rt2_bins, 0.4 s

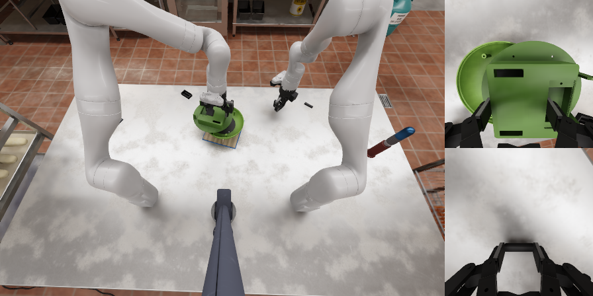R 548 -288 32, 0 0 -100, 69 -73 0, 47. L 416 40 134, 0 1 -100, 27 96 1, 80. Camera -98 2 805, 44 1 -90, 3 -100 0

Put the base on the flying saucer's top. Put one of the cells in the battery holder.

0 128 128 128 128 128 128 142 123 112 126 131 126 126 57
